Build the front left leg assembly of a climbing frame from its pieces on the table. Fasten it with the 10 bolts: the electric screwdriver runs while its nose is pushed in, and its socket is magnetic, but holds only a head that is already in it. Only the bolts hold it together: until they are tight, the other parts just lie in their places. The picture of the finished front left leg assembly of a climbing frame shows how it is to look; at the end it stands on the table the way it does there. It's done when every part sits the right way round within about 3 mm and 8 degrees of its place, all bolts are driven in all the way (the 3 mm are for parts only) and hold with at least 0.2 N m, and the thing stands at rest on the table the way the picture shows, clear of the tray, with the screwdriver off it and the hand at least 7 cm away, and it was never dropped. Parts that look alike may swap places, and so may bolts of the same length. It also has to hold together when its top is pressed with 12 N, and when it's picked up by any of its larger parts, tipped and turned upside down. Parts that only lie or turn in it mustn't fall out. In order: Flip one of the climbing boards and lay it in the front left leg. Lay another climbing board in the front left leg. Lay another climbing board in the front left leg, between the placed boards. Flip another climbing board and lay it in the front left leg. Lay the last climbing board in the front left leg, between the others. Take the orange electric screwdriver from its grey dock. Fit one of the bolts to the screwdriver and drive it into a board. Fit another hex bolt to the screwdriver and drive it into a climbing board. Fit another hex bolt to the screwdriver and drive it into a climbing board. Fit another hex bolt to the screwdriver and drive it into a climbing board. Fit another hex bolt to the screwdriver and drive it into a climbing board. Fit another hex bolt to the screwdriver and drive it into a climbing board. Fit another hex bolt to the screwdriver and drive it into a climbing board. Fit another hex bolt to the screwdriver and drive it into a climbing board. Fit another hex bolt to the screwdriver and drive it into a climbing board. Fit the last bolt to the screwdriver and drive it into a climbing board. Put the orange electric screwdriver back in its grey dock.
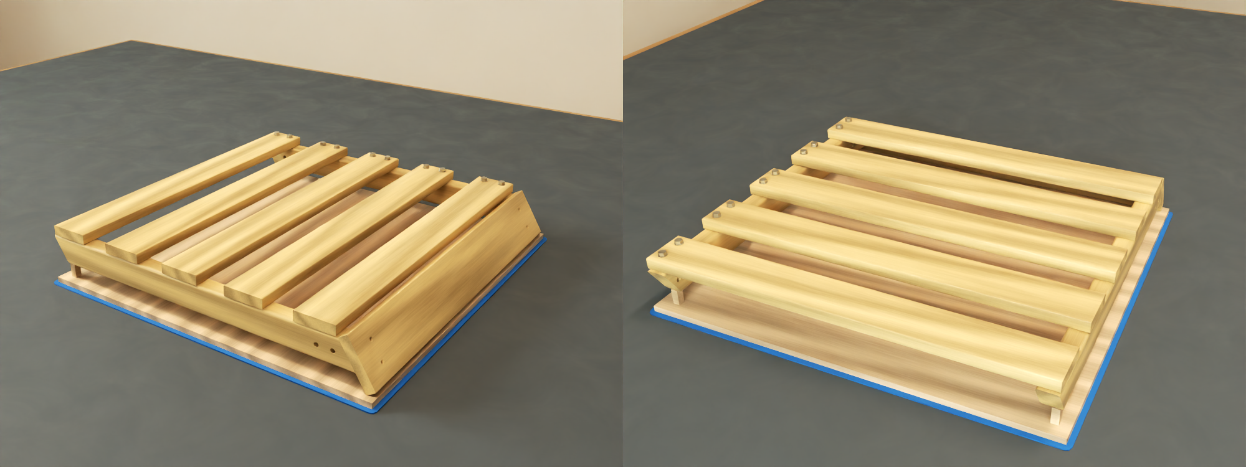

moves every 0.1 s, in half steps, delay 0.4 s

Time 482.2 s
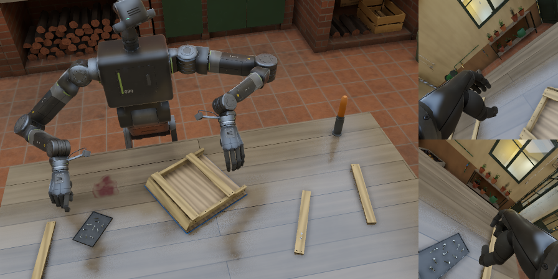C543 R357808494504596472515472405031t515516607i516579607m506544574r490541566l479540560e299790585 L510787520503597477489523597048t515484625i521422625m504422626r487421621l472419609e549749620

Rt498477513i505523511m498543546r498535553l497515542
Rt498480506i505513505m499553532r498565544l493550543
Rt501488501m500539511r499560521l492561522
Rt500496500i501502500m500521501r499529502l495544502
Rt499498500m500512500r500511498l499522494
Rm500507500
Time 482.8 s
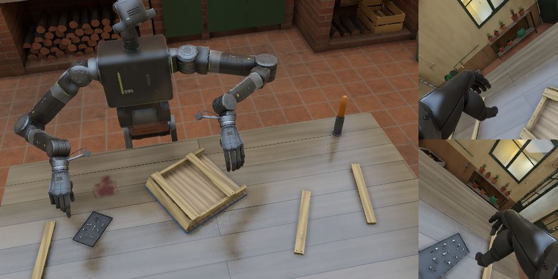C543 R357808494504596472515472405076t516496623i519602624m504572620r489557613l478544594e299790585 L510787520503597477489523597048t515484625i521422625m504422626r487421621l472419609e550749620

Rl501504497
R496500498502504499500t500504501i500492501m500494500r500494500l501496502
R492504493502512496500t500510501i500486501m500488500r500488500l500491504
R483510485503526495500t500512501i500486501m500488500r500487500l500489505
R470518475508544491500t500513500i500488500m500488500r500488500l500492503
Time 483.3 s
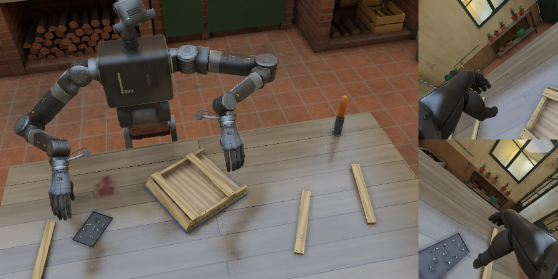C543 R357808494504596472515472405096t515488623i521605624m504606625r488606621l472602604e299790585 L510787520503597477489523597048t515484625i521422625m504422626r487421621l472419609e550749620

R460524466510558490500t500511500i500495500m500489500r500494500l500495501
R456530461510566487500t500505500i500496500m500495500r500495500
R455532459511570488500i501500500m499500500r500496500
R453532461511570488500t500506500i500496500m500499500
R453530461511572491500t500515500i500492500m500496500
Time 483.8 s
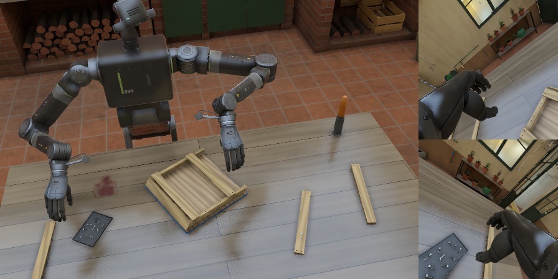C543 R352811491503597476492476403071t515503624i521587625m504590625r488590621l473589609e303794583 L510787520503597477489523597048t515484625i521422625m504422626r487421621l472419609e550749620

R450528460511572494500t501524497i500487499m500493499
R451526458511570494500t500497500i500502500m500499500e561492441
R451526458511572494500
R452526459509572495500
R456526464509568498500
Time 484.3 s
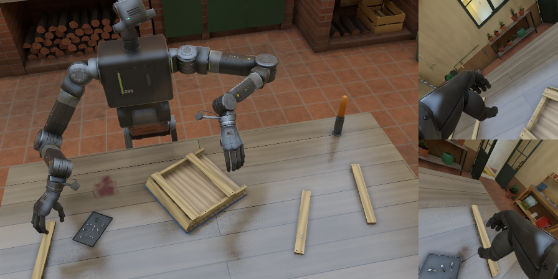C543 R339820482501599484435489425051t515516625i521580625m504585625r488585621l473586609e318801574 L510787520503597477489523597048t515484625i521422625m504422626r487421621l472419609e550749620

R459524468507560499500
R471518477506544501500
R484510487503526500500
R492502496500512500500
R496500501500504500500
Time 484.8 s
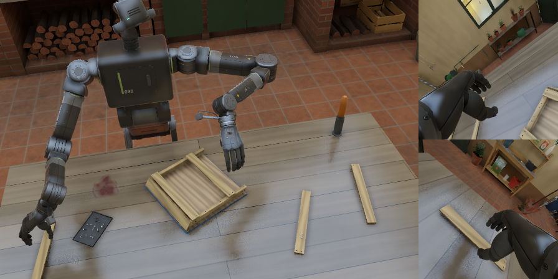C543 R328827473499600494403497477059t515510625i521584625m504584625r488585621l473586609e334797558 L510787520503597477489523597048t515484625i521422625m504422626r487421621l472419609e550749620

hold
R500498500
hold
hold
hold
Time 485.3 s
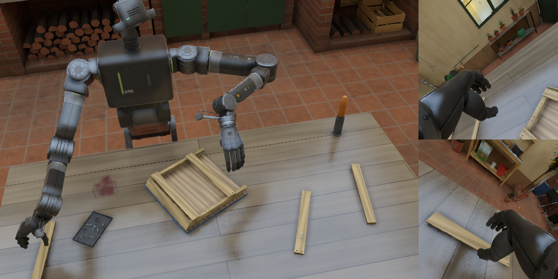C543 R325830471498600496400498494059t515510625i521584625m504584625r488585621l473586609e341791551 L510787520503597477489523597048t515484625i521422625m504422626r487421621l472419609e550749620

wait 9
R500506500
R500516500
R503534497
R503548495
R503554495
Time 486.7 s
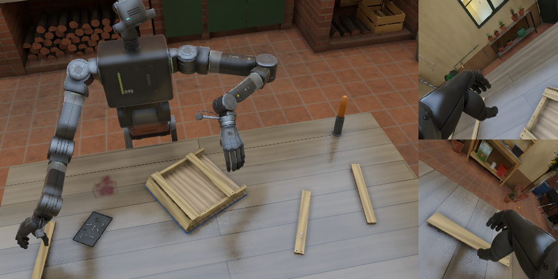C543 R325829471498600496400497493059t515510625i521584625m504584625r488585621l473586609e341791551 L510787520503597477489523597048t515484625i521422625m504422626r487421621l472419609e550749620

R503548495498498501500
R500542497
R499534498
R500522500
R501514502
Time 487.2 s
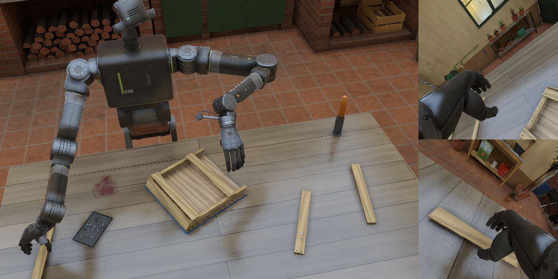C543 R326839469498600496400498493059t515510625i521584625m504584625r488585621l473586609e344791550 L510787520503597477489523597048t515484625i521422625m504422626r487421621l472419609e550749620

R498506501
hold
hold
Rt500501500i500499500m500498500r500498500l500499500
Rt500507500i500493500m500493500r500493500l500494500
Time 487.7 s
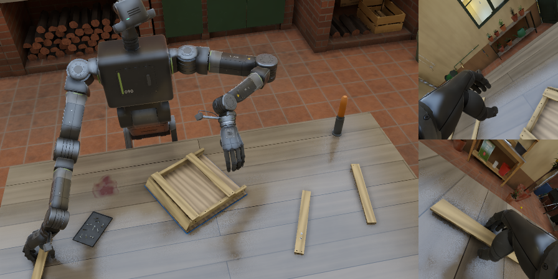C543 R326847469497600496400497492059t515510625i521584625m504584625r488585621l473586609e347790549 L510787520503597477489523597048t515484625i521422625m504422626r487421621l472419609e550749620

Rt500511500i500488500m500488500r500488500l500489500
Rt500511500i500488500m500488500r500488500l500489500
Rt500511500i500488500m500488500r500488500l500490500
Rt500510500i500494500m500495500r500495500l500491500
Rt500499500m500499500r500495500l500496500
Rt500504498i500497499m500499499r500499500l500496500
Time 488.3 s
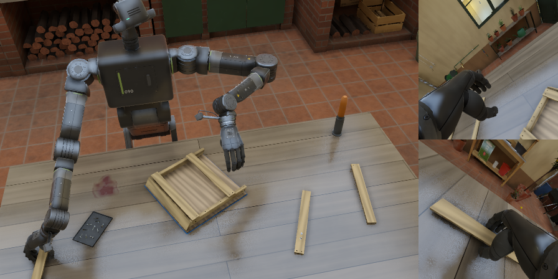C543 R326848469497600496400497493047t515516625i521577626m504578625r488579621l473580610e347790549 L510787520503597477489523597048t515484625i521422625m504422626r487421621l472419609e550749620

Rt501510497i500495498m500497499
Rt501516496i500493498m500496499r500499500
hold
Ri500492499m500495499r500498499l500498500
Ri500492498r500497499
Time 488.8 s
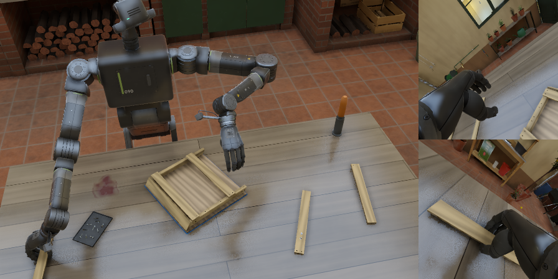C543 R326848469497600496400497493033t515521625i521569626m504569625r488568622l473568610e347790549 L510787520503597477489523597048t515484625i521422625m504422626r487421621l472419609e550749620

hold
Rt500514497r500498500
hold
hold
hold
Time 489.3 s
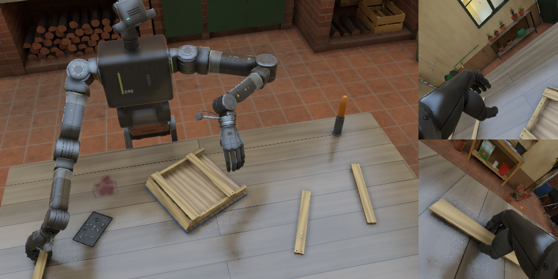C543 R326848469497600496400497493031t516523624i521569626m504569625r488569622l472565610e347790549 L510787520503597477489523597048t515484625i521422625m504422626r487421621l472419609e550749620

Rr500498499
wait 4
R498496501
R498486501
R498470501t499514497
R498446501
R500424503
R504412505500496500500e473494501
R511414507500490500500
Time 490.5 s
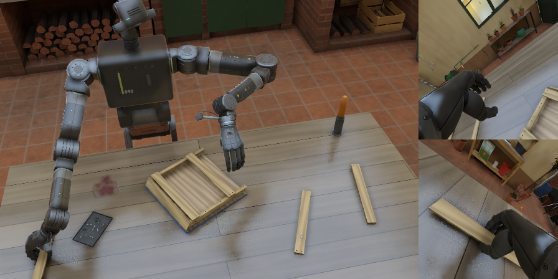C543 R326847469497600496400497493031t516523624i521568625m504568625r487568621l472564610e347790549 L510787520503597477489523597048t515484625i521422625m504422626r487421621l472419609e550749620

R529434520502476499500
R552458536502458499500
R574480548501442502500
R588492555501432502500
R595498557501428502500t500514497
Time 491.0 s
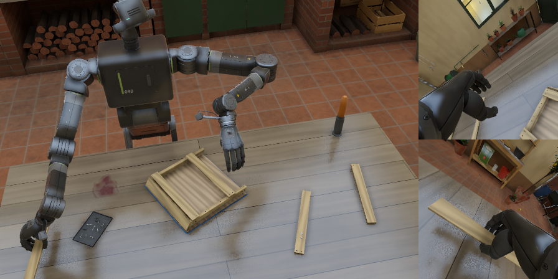C543 R327829469497600495401496490031t515523624i521568625m504568626r487568621l472564610e341790550 L510787520503597477489523597048t515484625i521422625m504422626r487421621l472419609e550749620

R595500557501426502500m501496498
R593500556501426502500e468520541
R593502556501424502500
R593500556503426500500i499493499
R593498556503426500500
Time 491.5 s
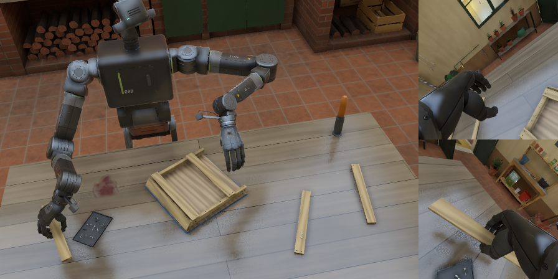C543 R346823480498600495418496443031t515523624i521568625m504568626r487568621l472564610e334801563 L510787520503597477489523597048t515484625i521422625m504422626r487421621l472419609e550749620

R593496556503426500500
R592498554500426500500e483498508
R592500554500426500500
R592502551502426499500
R595500552503426500500
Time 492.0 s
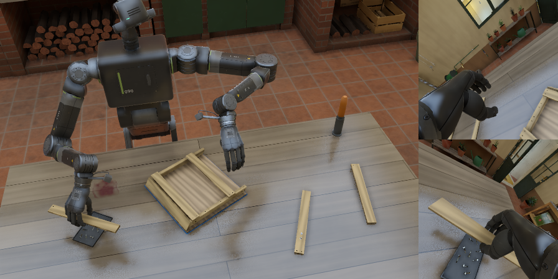C543 R370823492499600495471495404031t515523624i521568626m505568625r487568621l472564610e328805571 L510787520503597477489523597048t515484625i521422625m504422626r487421621l472419609e550749620

R595500552503426500500
R595498555502424499500
R591498553502426499500
R591498550502428499500
R594498550502426499500
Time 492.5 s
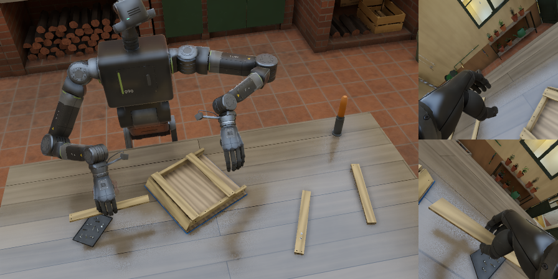C543 R395824505500600497535497406031t515523624i521568626m505568625r487568621l472564610e326804571 L510787520503597477489523597048t515484625i521422625m504422626r487421621l472419609e550749620

R594498553502426499500i500492498
R595498555502426499500
R595496555502428499500
R591494553502428499500
R592494554502426499500
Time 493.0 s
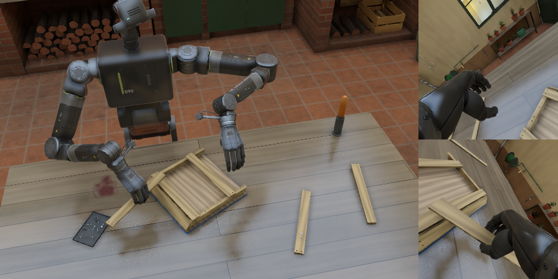C543 R421824518501600499586498448031t515523624i521568626m505568625r487568621l472564610e334802564 L510787520503597477489523597048t515484625i521422625m504422626r487421621l472419609e550749620

R592496554502426499500m499496499r501498499
R588498552502430499500
R580504549500436497500
R561518541499450498500r500499500
R538534528499466498500
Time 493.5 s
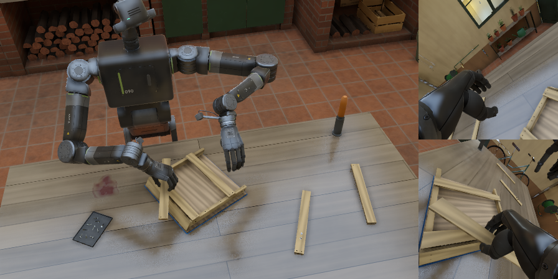C543 R447823533501600501599499512030t515523624i521568625m505568625r487568621l472564610e353798555 L510787520503597477489523597048t515484625i521422625m504422626r487421621l472419609e550749620

R517536515500482500500
R504530505
R500516500
Rt501514497
R498498501499500498500
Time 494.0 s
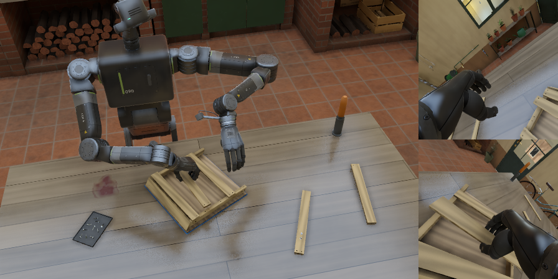C543 R467827545501600501581499558030t515523624i521568625m503568625r488568621l472564610e375794552 L511787520503597477489523597048t515484625i521422625m504422626r487421621l472419609e549749620

hold
hold
hold
hold
hold
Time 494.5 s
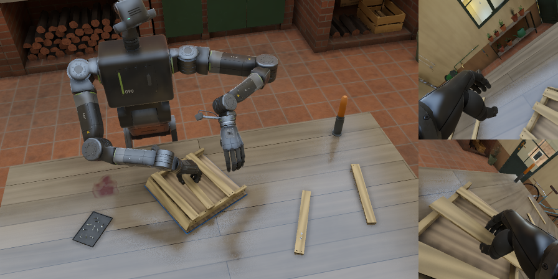C543 R468832545501600502580498560030t515523624i521568625m503568625r488568621l472564610e376794554 L510787520503597477489523597048t515484625i521422625m504422626r487421621l472419609e549749620

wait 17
R494500499500498500500
R491504495500496500500
R483510488500494500500
R479514486500494500500m501495498
R481516489500496500500
R486518496500496500500
R494514499
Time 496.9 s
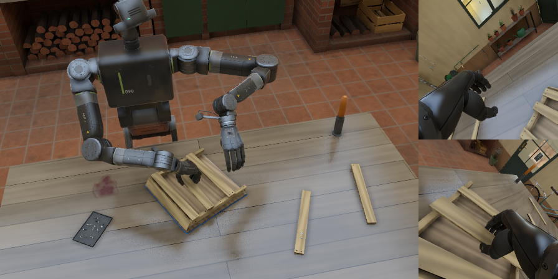C543 R467833544501600502578498562030t515523624i521568625m503568625r488568621l472564610e376795554 L510787520503597477489523597048t515484625i521422625m504422626r487421621l472419609e549749620

R498508501m500496499
hold
hold
hold
hold
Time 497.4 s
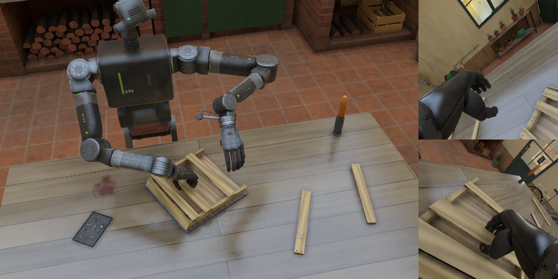C543 R464837542501600502576498565030t515523624i521568625m504568625r488568621l472564610e374795554 L510787520503597477489523597048t515484625i521422625m504422626r487421621l472419609e549749620

hold
R497500503
hold
R496502501
R497502500
hold
R500502500
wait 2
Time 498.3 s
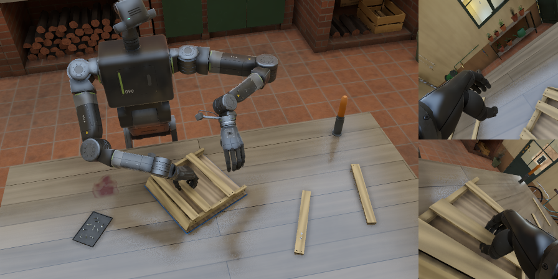C543 R463838542501600502576498565030t515523624i521568626m504568625r488568621l472564610e374796554 L510787520503597477489523597048t515484625i521422625m504422626r487421621l472419609e549749620

R498498501
hold
hold
hold
hold
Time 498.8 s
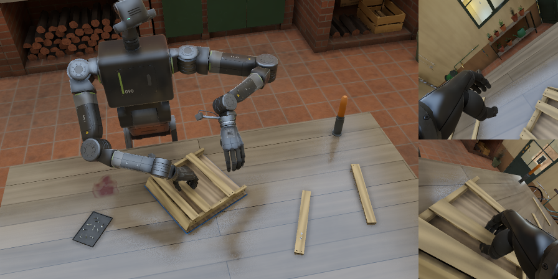C543 R464839542501600502576498565030t516523624i521568625m504568625r488568621l472564610e374796554 L510787520503597477489523597048t515484625i521422625m504422626r487421621l472419609e549749620

hold
hold
hold
hold
hold
hold
hold
Rt500513497
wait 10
R497498503
R498498504500502500500
R498498504500504500500
R499498506
hold
R498498504
hold
hold
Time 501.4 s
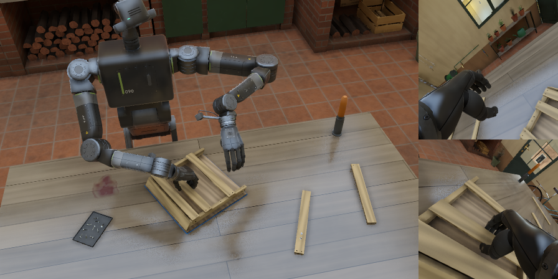C543 R464838543501600502577498563031t515523624i521568625m504568625r488568621l472564610e374796554 L510787520503597477489523597048t515484625i521422625m504422626r487421621l472419609e549749620

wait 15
Rt500510499i500495499m500497499
Rt500503500i500498500m500499500r500499500
Rt500499500i500501500m500501500r500501500l500501500
Ri500501500m500502500r500502500l500502500
Rt500498500i500502500m500502500r500503500l500503500
Rt500498500i500502500m500503500r500503500l500503500
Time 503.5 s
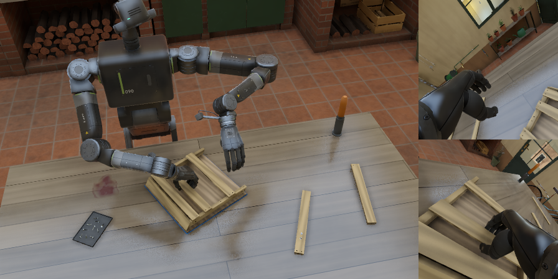C543 R464838543501600502577498563031t515522624i521568625m504568625r488568621l472564610e374796555 L510787520503597477489523597048t515484625i521422625m504422626r487421621l472419609e549749620

Ri500502500m500502500
Rt500500499i500503500m500502500r500502500l500504500
R498496501t500501500l500508500
R498488501
R498478501
R498466501
R498456501
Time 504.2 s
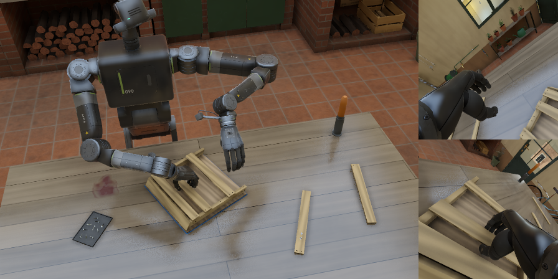C543 R464839543501600502577498563038t515519624i521573626m504572625r488573621l472570610e374796555 L510787520503597477489523597048t515484625i521422625m504422626r487421621l472419609e549749620

R500448503
R500448503
R498458501
R497470500
R498484501
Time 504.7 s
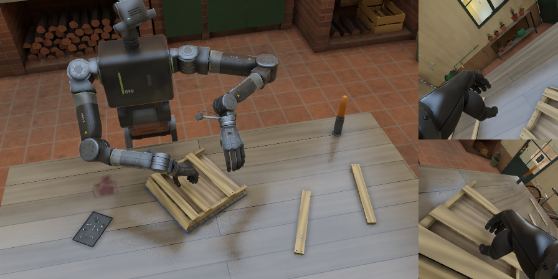C543 R464831543501600502577498563038t515520624i521573626m504573625r488573621l472576610e374795553 L510787520503597477489523597048t515484625i521422625m504422626r487421621l472419609e549749620

hold
R498498501
hold
hold
hold
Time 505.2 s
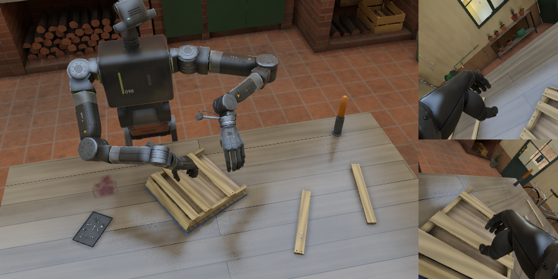C543 R464823543501600502577498563038t515520624i521573626m504573625r488573621l472576610e374792551 L510787520503597477489523597048t515484625i521422625m504422626r487421621l472419609e549749620

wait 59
B500502500
B500509500
B499519500
B499530500
B498539500
B498546499
B498552499
B498557499
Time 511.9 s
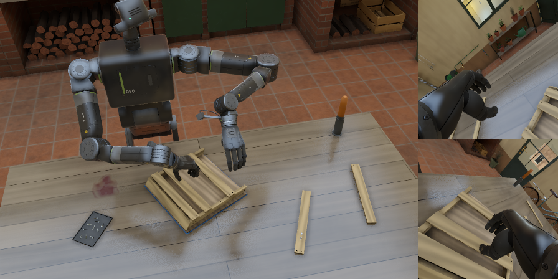C543 R466823544501600502577498563038t515520624i521573626m504573625r488573621l472576610e378792552 L513786520504597477489523597048t515484625i521422625m504422626r487421621l472419609e553749621

B498558500
B498558500
B498556500
B498552499
B498547499
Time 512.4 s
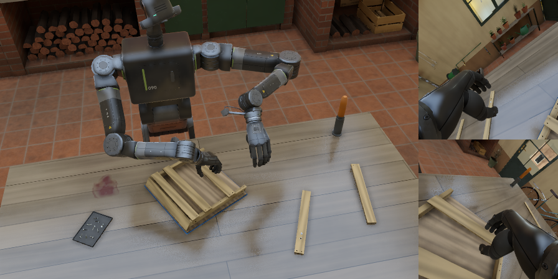C543 R491823549501600502577498563038t515520624i521573626m504573625r488573621l472576610e401792557 L537787525503597477489523597048t515484625i521422625m504422626r487421621l472419609e577749625

B499539500
B499530500
B499520500
B499510500
hold
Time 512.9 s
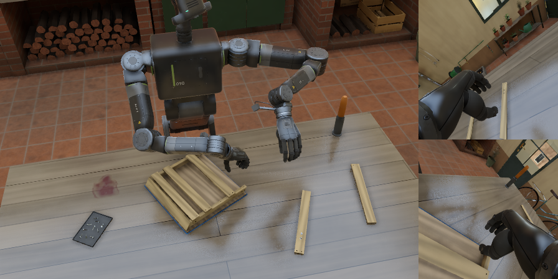C543 R519824554500600502578499563038t515520624i521573626m504573625r488573621l472576610e428792562 L565787531503597477489523597048t515484625i521422625m504422626r487421621l472419609e604749630

hold
hold
hold
hold
hold
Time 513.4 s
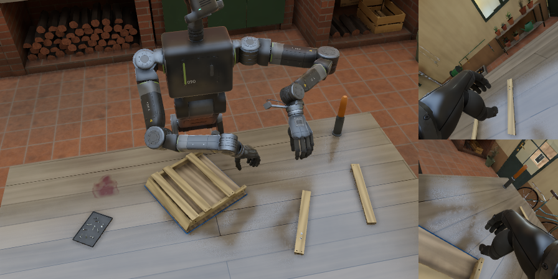C543 R528823556501600502578498563038t515520624i521573626m504573625r488573621l472576610e437792564 L574787533503597477489523597048t515484625i521422625m504422626r487421621l472419609e613749632

hold
hold
hold
hold
hold
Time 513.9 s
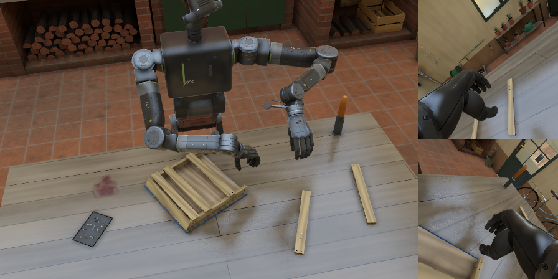C543 R528824556500600502578499563038t515520624i521573626m504573625r488573621l472576610e438792564 L574787533503597477489523597048t515484625i521422625m504422626r487421621l472419609e613749633

Lt500502500i499497501m500503499r500501500
Lt500510501i498489502m501517490r501511497l501504500
Lt500519500i496480500m501529474r502529482l504524494
Lt500524498i495478497m502529459r502535462l506538478
Lt500518498i498485497m501517465r502525452l505535458
Lt500510498i497492498m500506478r501510469l502517460
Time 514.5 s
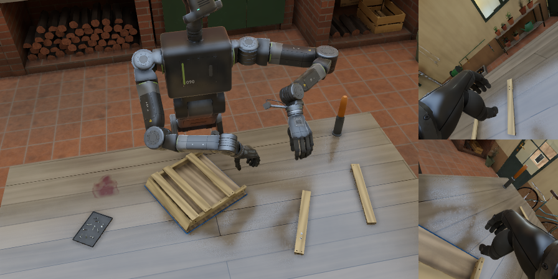C543 R528824556501600502578498563038t515520624i521573626m504573625r488573621l472576610e438792564 L574787533503597477489523597049t515485625i521419626m504424625r487422621l472419609e613749632

Li499498499m501501490r501502487l500503478
Lm500500495l500500493
Lr500499496l501499496
L498498501t501498501i500502501m500500499
L501508494501492502500t500493501i499507500
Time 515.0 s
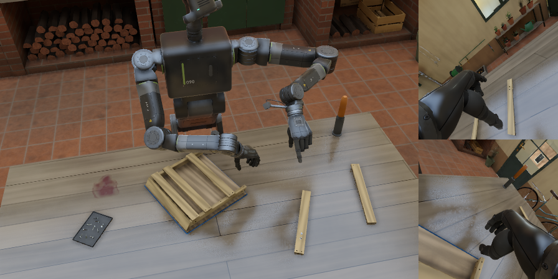C543 R528823556501600502578498563038t515520624i521573626m504573625r488573621l472576610e438792564 L574787533503597477489523597071t515512623i516395624m506457578r490460571l478462566e613749632

L504522486504484505500t500488501i499511500l500500499
L507546474506470508500t500487501i500511496
L513566462509456511500i500511489
L515582452510448512500i501511483
L518586449509444511500t500499497i500504491
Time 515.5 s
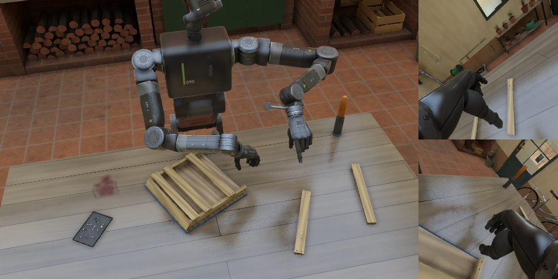C543 R528823556501600502578498563038t515520624i521573626m504573625r488573621l472576610e438792564 L574788532503597478485522596063t515508624i515404626m506457574r490460567l479461560e613749632

L520588448510442510500t500495493i501503493e457540417
L517588448512442508500t500490485
L519586447513440507500t501489490i500502500
L517586448512442506500t500496501i501504498m500500498r500500498l500500499
L518580449511444504500t500496504i501507497m500500497r500500497l500500497
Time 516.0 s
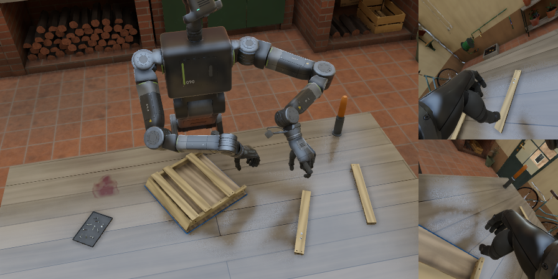C543 R528824556501600502578498563038t515520624i521573626m504573625r488573621l472576610e438792564 L578808522500599487446511583043t515496624i515420611m506457574r490460566l479461560e608757616

L516574456510448502500t500495502i501508496m500500497r500500497l501500497
L512558467508458501500t500494497i500504499m500500497r500500497
L508540478506470501500t500505495i499493502m500500503r500500502l500500502
L503518488502484499500t500504492r500500502l500500502
hold
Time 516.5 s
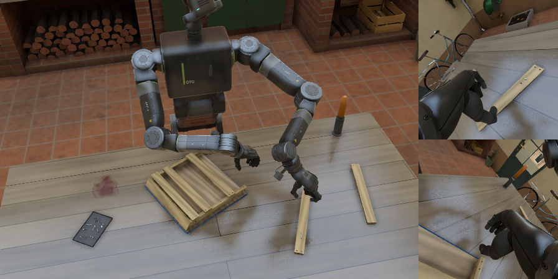C543 R528824556501600502578498563038t515520624i521573626m504573625r488573621l472576610e438791564 L583830510498600498412499547028t516484617i517427606m506457572r490460564l479461558e591768595

Lr500500501l500500501
Lt500500498
L498498501500500500500
hold
L498496501
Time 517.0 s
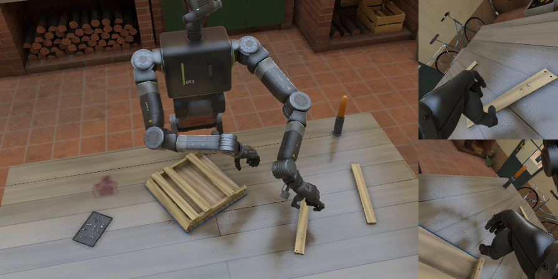C543 R528823556501600502578498563038t515520624i521573626m504573625r488573621l472576610e438791564 L584838506498600501405498530031t516485609i516422608m506457575r490460565l479461559e579773586

L498496501
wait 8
L497504503
L496514501e496500495
L494532499
L493544495
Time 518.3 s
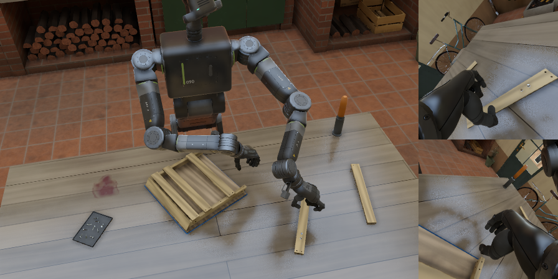C543 R528823556501600502578498563038t515520624i521573626m504573625r488573621l472576610e438791564 L584838506498600501405497530031t516485607i516421608m506457575r490460566l478461559e579773586

L492554496500502500500
L490552498
L493544501
L494532502
L497522503
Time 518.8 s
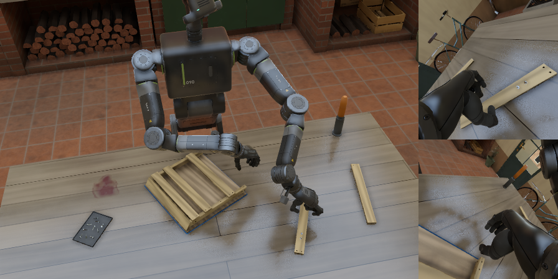C543 R528823556501600502578498563038t515520624i521573626m504573625r488573621l472576610e438792564 L583846505498600501405497530031t516485607i516421608m506457575r490460566l478461559e576775585

L496514501
hold
hold
L500500503
Lt500499500i500501500
